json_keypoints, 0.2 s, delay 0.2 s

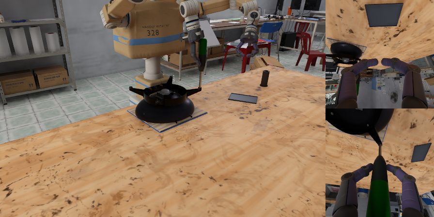R 518 -86 251, 31 8 -95, -26 97 0, 26, tips 0 -22 146, 0 21 146. L 519 243 222, 32 -56 -76, 87 50 0, 5, tips 0 11 130, 0 -11 130. Base. Camera 1287 -881 542, -72 54 -43, 60 80 0
{"right": {"points": [480.7, -95.8, 364.4, 523.5, -108.4, 250.6, 511.6, -63.5, 250.6], "thumb": [0.0, -21.8, 145.6], "index": [0.0, 21.3, 145.8]}, "left": {"points": [480.6, 310.3, 313.7, 530.2, 249.4, 222.0, 508.2, 236.8, 222.1], "thumb": [0.0, 11.2, 129.7], "index": [0.0, -10.8, 130.5]}, "base": [0.0, 0.0, 0.000]}

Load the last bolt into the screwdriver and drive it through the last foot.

{"right": {"points": [481.2, -96.2, 367.0, 522.2, -101.6, 253.2, 514.2, -71.0, 253.3], "thumb": [0.0, 6.1, 132.7], "index": [0.0, -17.6, 123.9]}, "left": {"points": [480.6, 310.4, 313.7, 530.3, 249.6, 222.0, 508.2, 236.8, 222.1], "thumb": [0.0, 11.3, 129.8], "index": [0.0, -10.9, 130.4]}, "base": [-0.1, 0.3, 0.000]}
